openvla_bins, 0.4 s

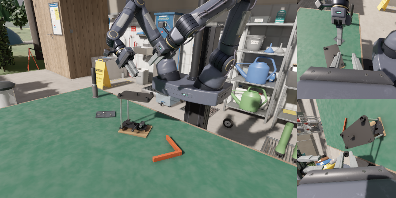R -69 -131 887, 53 83 -17, -54 49 69, 17. L 25 -176 831, -55 47 69, 66 -26 70, 34. Base. Camera 501, 3 -93 -37

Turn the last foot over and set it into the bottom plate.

104 152 133 189 103 193 1 128 128 128 128 128 128 80 128 128 128
